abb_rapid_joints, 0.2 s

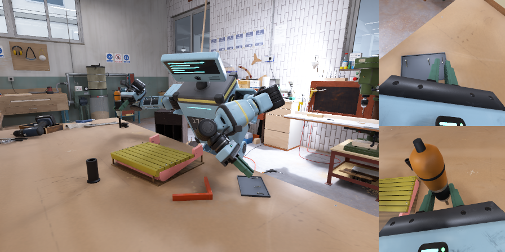R joints 91 76 -27 136 -116 78 47, 514 -328 987, 81 10 -57, 12 -99 0, 35. L joints 145 41 -126 83 -104 107 136, 564 469 834, -18 74 -65, 98 21 -3, 13. Torso joints 263. Base. Camera 1240 719 1153, -78 -59 -22, -60 80 0
T_ROB_R: MoveAbsJ [91.0,75.7,-27.4,136.5,-115.8,78.2,47.3], vmax, fine, tool0;
T_ROB_R: g_MoveTo 34.5;
T_ROB_L: MoveAbsJ [144.9,41.3,-126.4,83.1,-104.2,107.0,136.2], vmax, fine, tool0;
T_ROB_L: g_MoveTo 13.2;
Set_torso [263.4];
Set_base [0.0,0.0,0.0];

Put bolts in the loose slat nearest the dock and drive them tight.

T_ROB_R: MoveAbsJ [88.9,75.8,-26.4,136.8,-116.6,77.8,47.5], vmax, fine, tool0;
T_ROB_R: g_MoveTo 0.0;
T_ROB_L: MoveAbsJ [142.2,40.7,-130.6,80.3,-106.2,103.6,138.7], vmax, fine, tool0;
Set_torso [268.9];
